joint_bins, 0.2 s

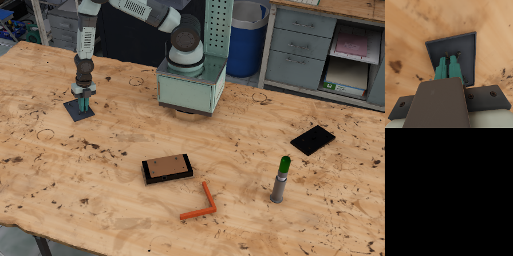R joints 75 56 8 113 -22 3 -101, 186 -446 27, 13 -11 -99, 78 -60 17, 8. Camera 1398 423 1161, -72 -21 -66, -30 95 3

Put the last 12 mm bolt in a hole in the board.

99 116 111 144 135 116 139 0
